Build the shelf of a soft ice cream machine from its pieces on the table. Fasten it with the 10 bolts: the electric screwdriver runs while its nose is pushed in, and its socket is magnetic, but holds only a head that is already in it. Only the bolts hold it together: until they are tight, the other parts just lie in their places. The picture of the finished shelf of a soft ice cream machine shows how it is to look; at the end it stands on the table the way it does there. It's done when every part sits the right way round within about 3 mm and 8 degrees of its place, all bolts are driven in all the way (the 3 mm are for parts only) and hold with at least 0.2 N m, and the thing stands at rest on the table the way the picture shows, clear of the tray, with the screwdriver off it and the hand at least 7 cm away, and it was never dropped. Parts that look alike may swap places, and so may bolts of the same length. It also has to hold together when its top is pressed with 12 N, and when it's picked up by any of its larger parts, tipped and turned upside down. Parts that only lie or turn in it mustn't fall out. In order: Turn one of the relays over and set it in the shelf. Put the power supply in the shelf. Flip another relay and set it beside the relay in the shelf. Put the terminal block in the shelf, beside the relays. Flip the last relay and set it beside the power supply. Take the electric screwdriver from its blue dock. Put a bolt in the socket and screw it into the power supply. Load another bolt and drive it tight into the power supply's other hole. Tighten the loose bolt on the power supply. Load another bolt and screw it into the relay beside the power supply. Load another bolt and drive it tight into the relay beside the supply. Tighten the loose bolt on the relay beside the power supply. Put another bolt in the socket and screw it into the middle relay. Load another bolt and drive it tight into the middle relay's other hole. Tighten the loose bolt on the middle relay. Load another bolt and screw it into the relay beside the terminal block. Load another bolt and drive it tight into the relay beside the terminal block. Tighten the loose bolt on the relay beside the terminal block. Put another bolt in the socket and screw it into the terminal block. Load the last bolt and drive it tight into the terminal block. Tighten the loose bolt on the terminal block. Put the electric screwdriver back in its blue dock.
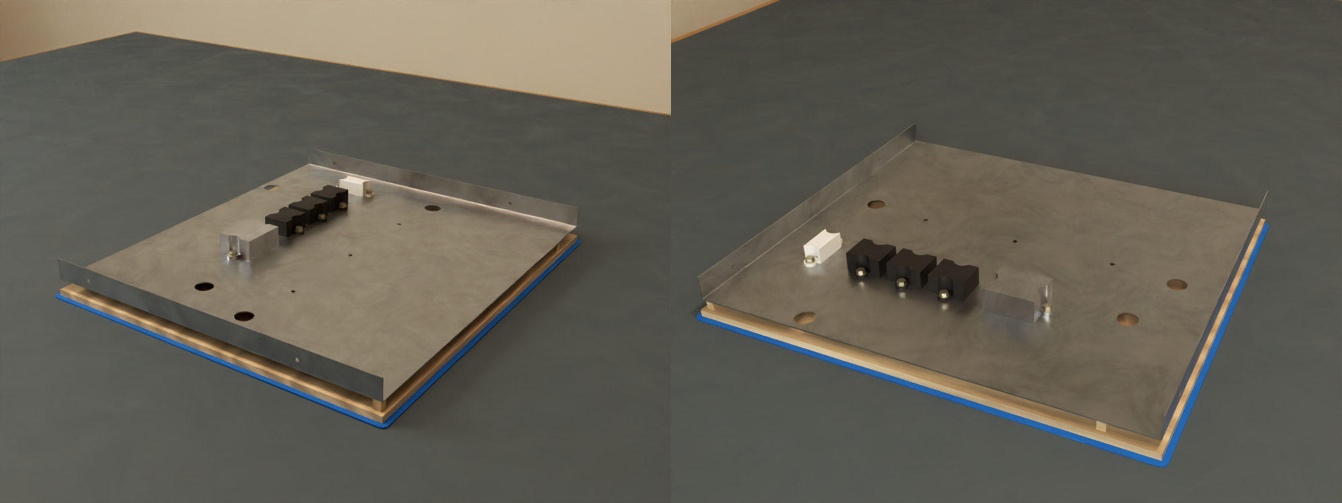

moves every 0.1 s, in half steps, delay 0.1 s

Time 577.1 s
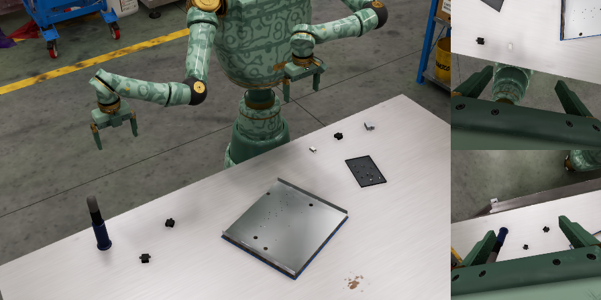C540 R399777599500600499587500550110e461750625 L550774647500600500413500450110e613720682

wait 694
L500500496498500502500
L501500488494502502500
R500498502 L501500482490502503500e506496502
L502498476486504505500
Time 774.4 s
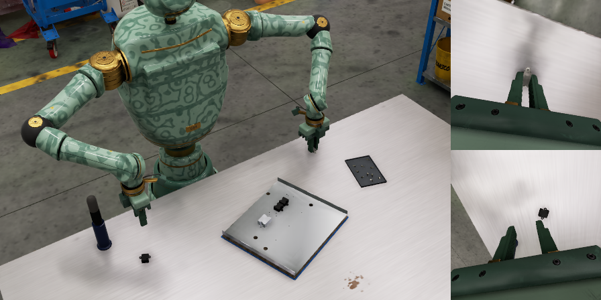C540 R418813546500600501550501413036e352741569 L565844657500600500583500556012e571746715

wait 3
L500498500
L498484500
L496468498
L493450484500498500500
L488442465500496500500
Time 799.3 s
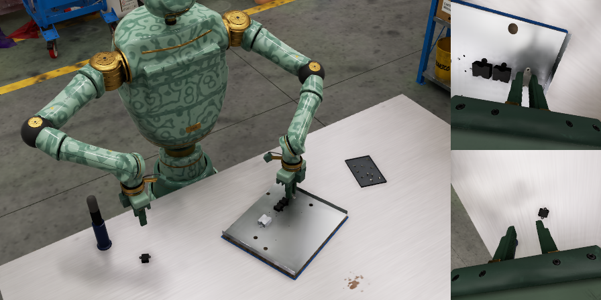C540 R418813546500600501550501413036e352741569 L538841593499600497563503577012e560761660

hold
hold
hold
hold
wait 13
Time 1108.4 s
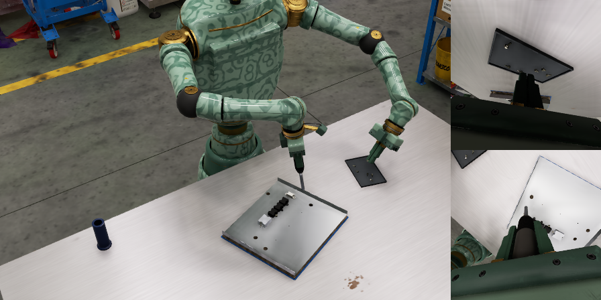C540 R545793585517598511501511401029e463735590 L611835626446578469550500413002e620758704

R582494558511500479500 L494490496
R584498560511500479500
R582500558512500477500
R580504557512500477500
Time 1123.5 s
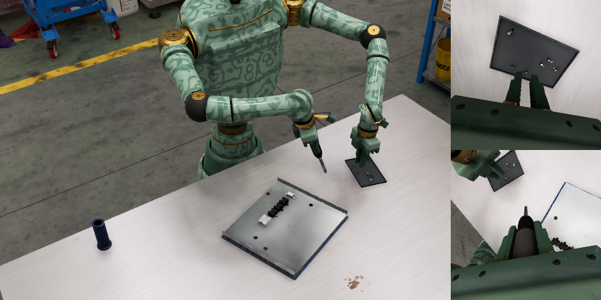C540 R555791596529594516502517401029e468741592 L602836624496600497535499406015e616744689

R407500448489498521500 L500516502
R407504448489500521500
R405508446487500521500
R407510446487500521500
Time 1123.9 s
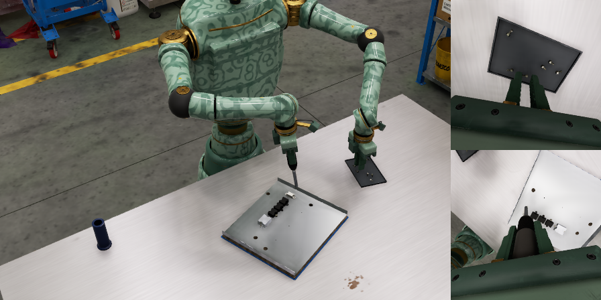C540 R535792584513599508500508400029e457735589 L602838624500600500535500406015e614745685

R421520455491500519500
R438532464493500516500
R463534478
R484530493498500504500
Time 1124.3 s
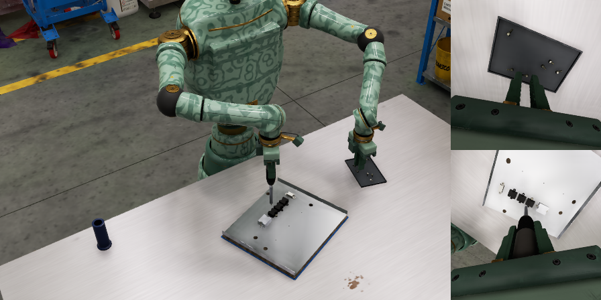C540 R519798575501600502499502400029e449732588 L602838624500600500535500406015e613745684

R496518500498500502500
hold
R500498502
hold
hold
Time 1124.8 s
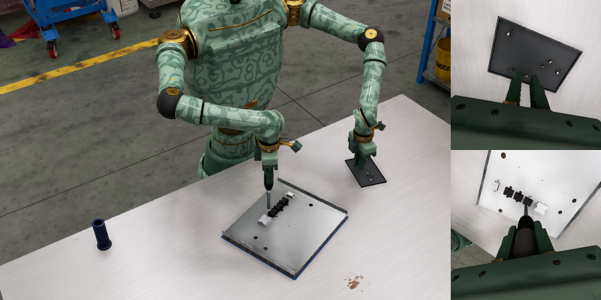C540 R518802575500600501500501400029e448734588 L602838624500600500535500406015e614745685

hold
hold
hold
hold
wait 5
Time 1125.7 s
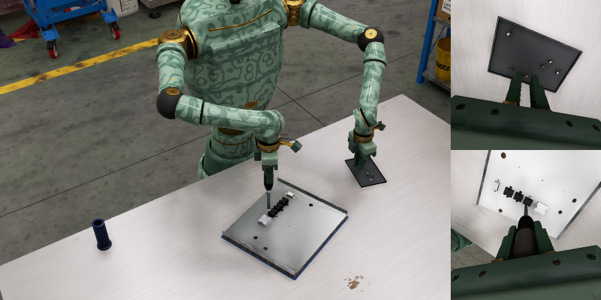C540 R518802575500600501499501400029e448734588 L602838624500600500535500406015e613745684

hold
hold
hold
hold
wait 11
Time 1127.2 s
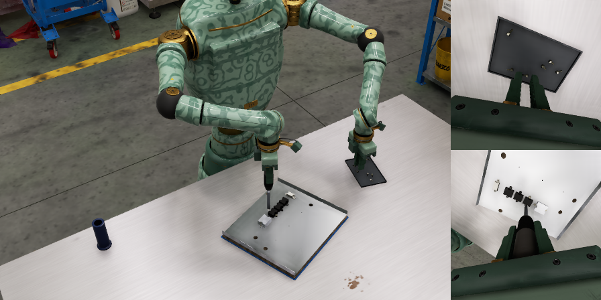C540 R518802575500600501499501400029e448734588 L602838624500600500535500406015e613745684

hold
hold
hold
hold
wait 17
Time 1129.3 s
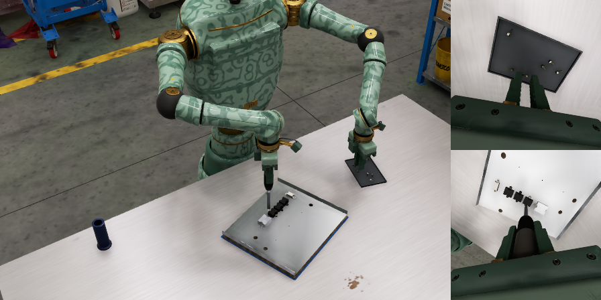C540 R518802575500600501499501400029e448734588 L602838624500600500535500406015e613745684

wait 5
R500500502
R502502502
R502504500
R500504500
R500504502
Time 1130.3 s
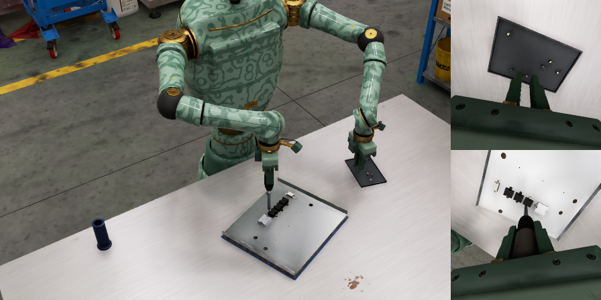C540 R519803575500600501500501400029e449735588 L602838624500600500535500406015e613745684

R500502502
R500502500
R500502500
R500504500
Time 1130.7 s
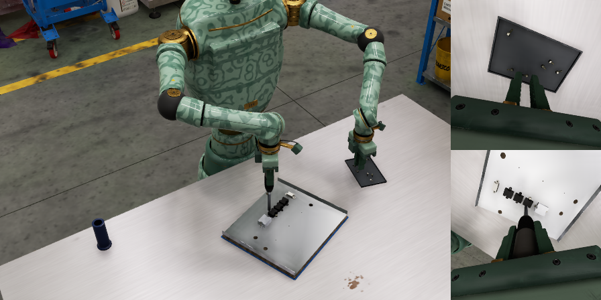C540 R519804575500600501499501400029e449736588 L602838624500600500535500406015e613745684

R500506502
R500498500
hold
hold
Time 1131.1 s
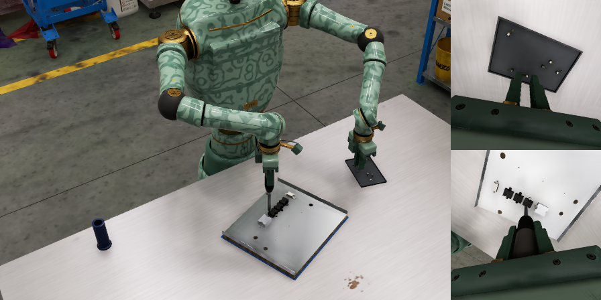C540 R519804575500600501499501400029e449735588 L602838624500600500535500406015e613745685

R498498502
hold
hold
hold
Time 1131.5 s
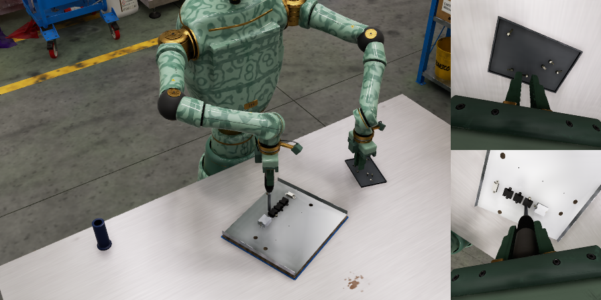C540 R519804575500600501500501400029e449736588 L602838624500600500535500406015e613745684

hold
hold
hold
R500498502
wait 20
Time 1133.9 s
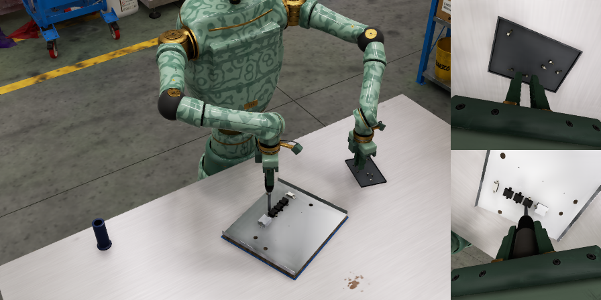C540 R519804575500600501500501400029e449735588 L602838624500600500535500406015e613745684

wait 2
R500496502
hold
R500498502
R500500502
R500500500
R500502500
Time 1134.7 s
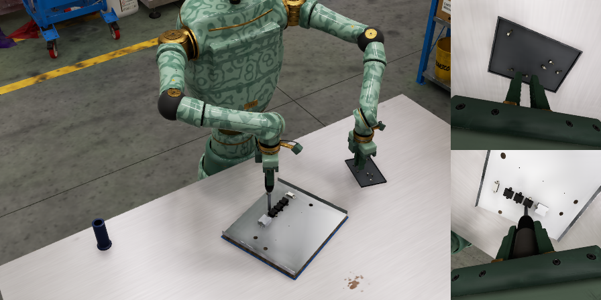C540 R519804575500600501499501400029e449736588 L602838624500600500535500406015e614745685

R500504502
R498504502
R498502500
R498502500
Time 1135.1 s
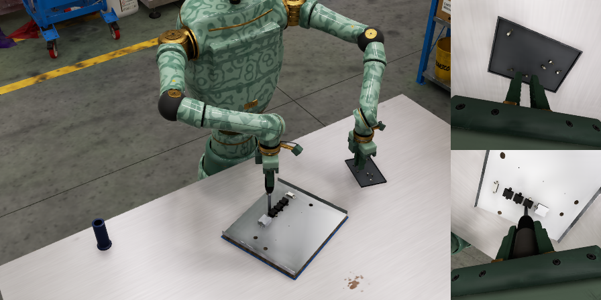C540 R519805575500600501500501400029e449736588 L602838624500600500535500406015e614745685

hold
hold
R500498500
hold
hold
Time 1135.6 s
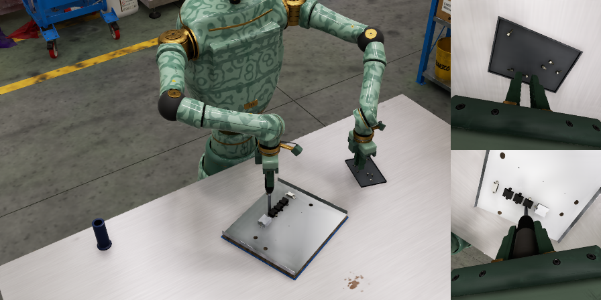C540 R519805575500600501499501400029e449736588 L602838624500600500535500406015e613745685

hold
hold
hold
hold
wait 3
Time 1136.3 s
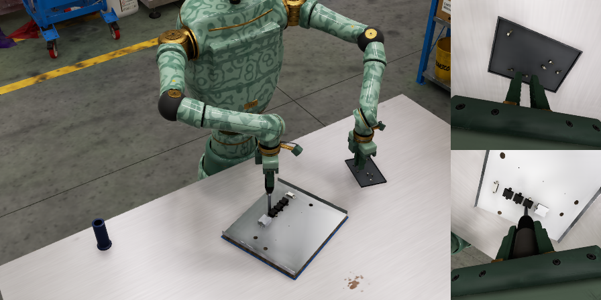C540 R519805575500600501499501400029e449736588 L602838624500600500535500406015e613745684

hold
hold
hold
hold
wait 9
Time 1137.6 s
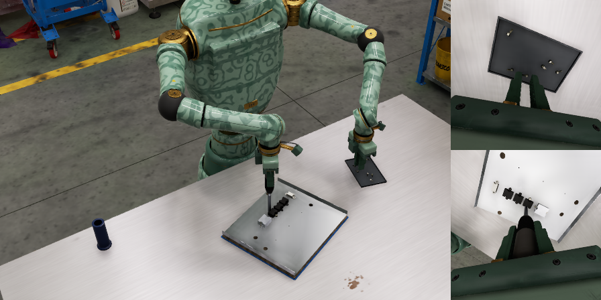C540 R519805575500600501499501400029e449736588 L602838624500600500535500406015e613745684

hold
hold
hold
hold
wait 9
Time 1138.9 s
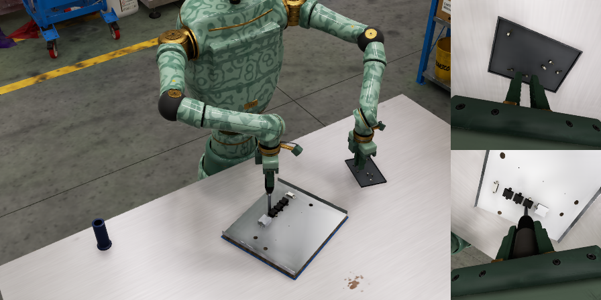C540 R519805575500600501499501400029e449736588 L602838624500600500535500406015e613745684

hold
hold
hold
hold
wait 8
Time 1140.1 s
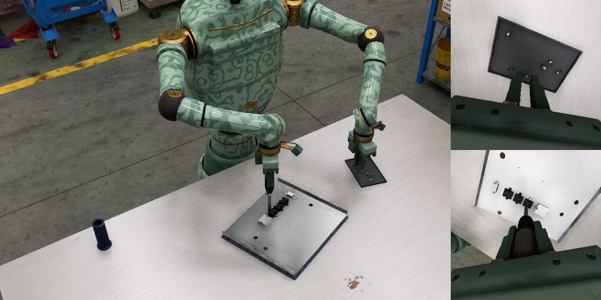C540 R519805575500600501499501400029e449736588 L602838624500600500535500406015e613745684

hold
hold
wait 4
R498500502
R500504502
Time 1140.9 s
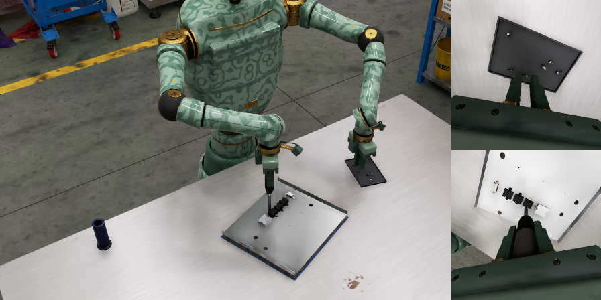C540 R519805575500600501499501400029e449736588 L602838624500600500535500406015e613745684

R500506502
R500508502
hold
hold
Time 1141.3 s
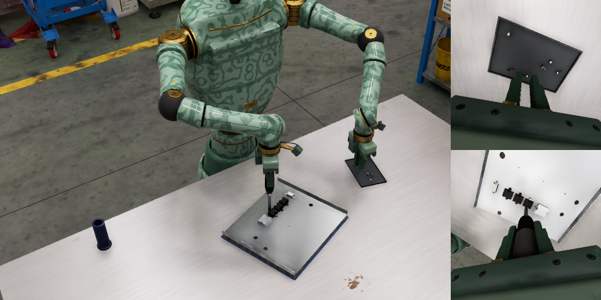C540 R519805575500600501499501400029e449736588 L602838624500600500535500406015e613745685

hold
hold
R498506500
hold
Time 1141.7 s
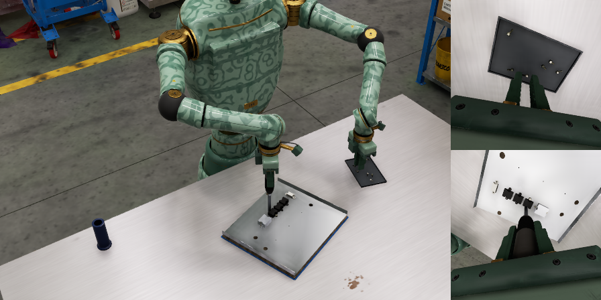C540 R519805575500600500500500400029e450737588 L602838624500600500535500406015e613745684

R498508502
hold
R500508502
R500508500
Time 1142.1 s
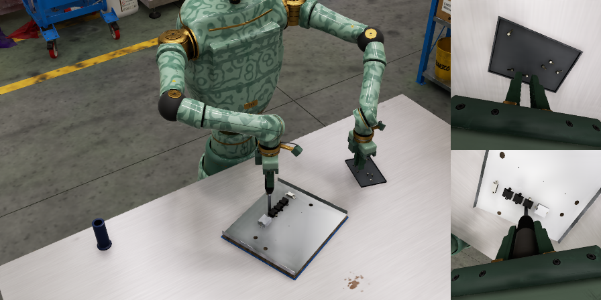C540 R519806575500600500500500400029e449737588 L602838624500600500535500406015e613745684

L498504500
R498508502 L496512498500502500500
L494518498500504500500
R498510500 L494520498
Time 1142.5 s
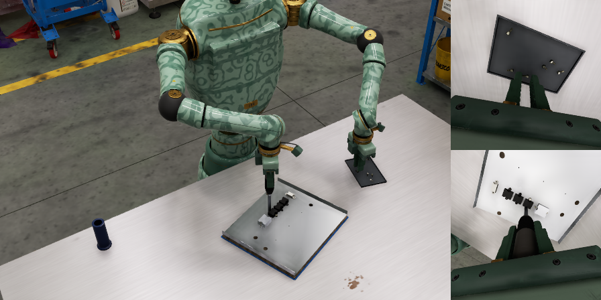C540 R519806575500600500500500400029e449737588 L601840624500600500534500406015e613746684

L496518500500502500500
L500512500
L500508500
L500506500
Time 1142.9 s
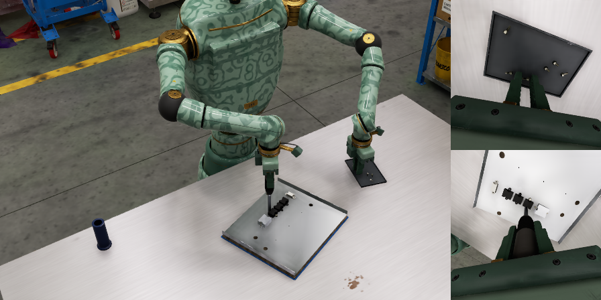C540 R519806575500600501500501400029e449737588 L601844624500600500533500405015e612748683

L500504500
R500510502
L500502500500500500503
L500502500500500500503
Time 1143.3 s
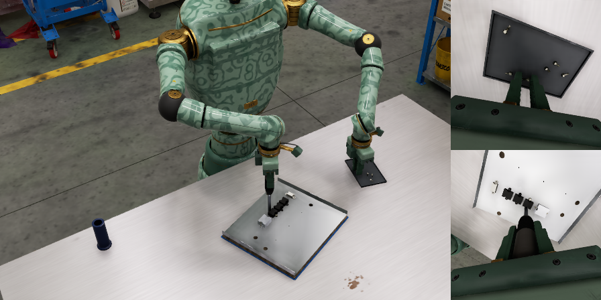C540 R519807575500600500500500400029e450737588 L601844624500600500532500405015e612749683

R498508500 L500502500500500500497
hold
L500502500500500500497
R500510502
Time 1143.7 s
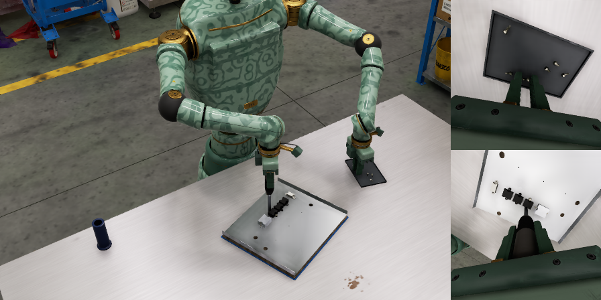C540 R519807575500600501500501400029e449737588 L601844624500600500532500405013e612749683

L500502500500500500497
hold
hold
hold
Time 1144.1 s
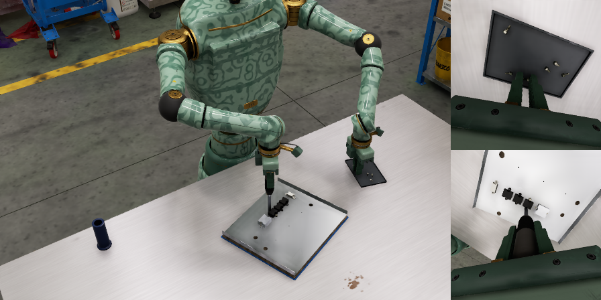C540 R519807575500600500500500400029e450737588 L601844624500600500532500405012e612749683

R498510500
hold
hold
hold
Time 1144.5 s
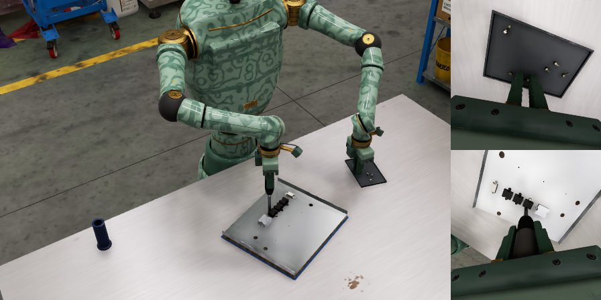C540 R519807575500600501500501400029e450737588 L601844624500600500532500405012e612749683

hold
L500496500
L502486500
L516482505
